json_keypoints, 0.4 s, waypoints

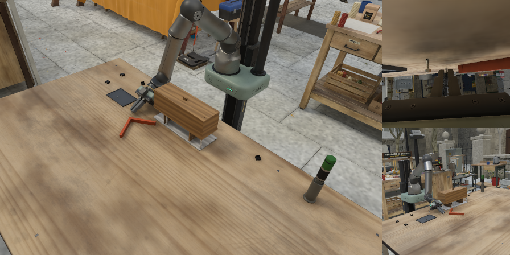R 632 -96 785, 88 1 -48, 0 100 1, 6. Base. Camera 1252 849 1620, -57 -51 -65, -70 71 6
{"arm": {"points": [526.4, -97.1, 841.8, 631.9, -109.3, 784.5, 631.8, -83.3, 784.7]}, "base": [0.0, 0.0, 0.000]}

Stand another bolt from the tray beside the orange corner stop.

{"arm": {"points": [526.9, -98.1, 835.8, 632.7, -108.8, 779.0, 632.6, -85.2, 779.3]}, "base": [0.0, 0.2, 0.000]}
